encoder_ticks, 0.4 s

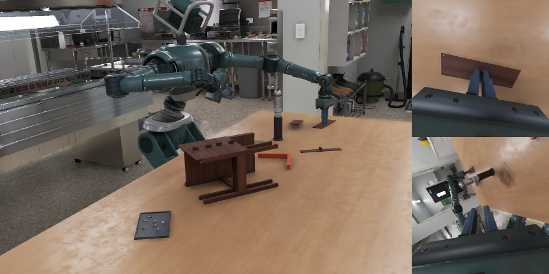R joints 95 85 -93 120 -35 53 32, 380 -195 262, 12 88 -46, -18 -44 -88, 17. L joints 81 38 -100 42 -83 75 -5, 594 406 18, 0 1 -100, -15 -99 -1, 7. Torso joints 328. Base. Camera 1174 -1650 595, -51 81 -29, 85 52 -5
3131,3011,994,3416,1649,2655,2416,17,2975,2481,912,2529,1098,2899,1995,7,328,0,0,2048

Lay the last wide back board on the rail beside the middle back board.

3131,3011,994,3416,1649,2655,2416,17,2981,2486,912,2537,1097,2904,1999,0,328,0,0,2048
